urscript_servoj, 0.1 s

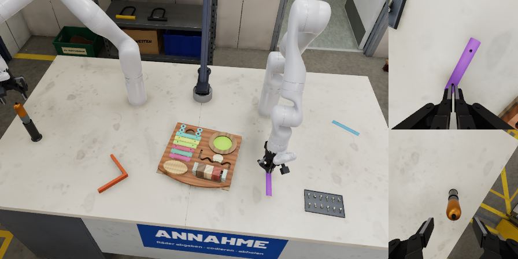R joints -72 33 -32 78 18 74 66, 359 -736 248, 0 0 -100, 45 -90 0, 70. L joints 1 35 -2 118 2 27 -28, 446 317 44, 1 0 -100, 41 -91 0, 3. Camera 1191 87 1103, -65 -7 -75, -11 99 0
servoj([-1.2585, 0.5734, -0.5568, 1.3593, 0.3057, 1.2937, 1.1532]) # right
rq_move(45) # right
servoj([0.0108, 0.6074, -0.0275, 2.0535, 0.0382, 0.4763, -0.4888]) # left
rq_move(245) # left

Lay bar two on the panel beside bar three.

servoj([-0.0211, 0.5917, -0.0689, 2.0853, 0.0857, 0.4706, -0.3858]) # left
rq_move(235) # left
